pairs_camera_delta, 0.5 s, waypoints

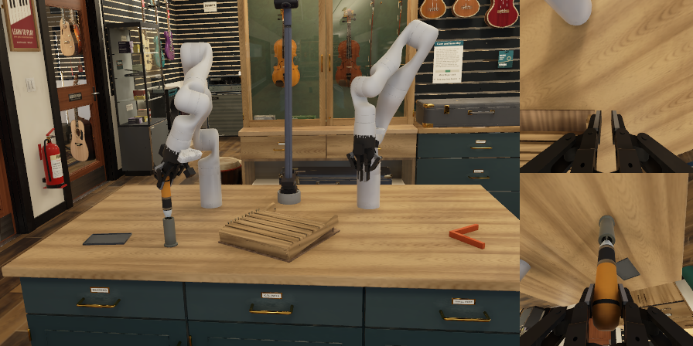R -314 28 1614, -36 78 51, -61 22 -76, 31. L 369 5 1726, 3 97 25, 79 13 -60, 14. Camera 633, -4 -97 -24

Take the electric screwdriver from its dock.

R: position x=+5 y=-100 z=-27 rotation rx=-0.1 ry=+0.0 rz=+0.0 grip=-10 | L: position x=+0 y=+0 z=+0
